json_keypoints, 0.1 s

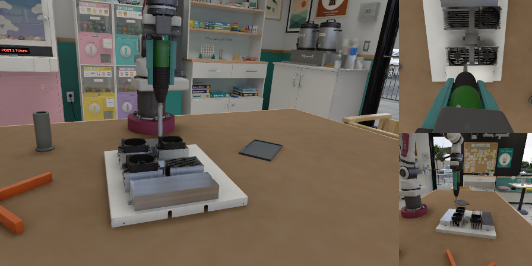R 324 -72 219, 0 0 -100, -20 -98 0, 37. Camera 949 -277 298, -85 43 -30, 43 90 5
{"arm": {"points": [324.0, -71.9, 338.7, 329.6, -44.0, 218.7, 318.1, -99.9, 218.7]}}

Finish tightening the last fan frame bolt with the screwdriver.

{"arm": {"points": [323.6, -73.1, 335.5, 328.6, -50.2, 215.5, 319.1, -96.5, 215.6]}}
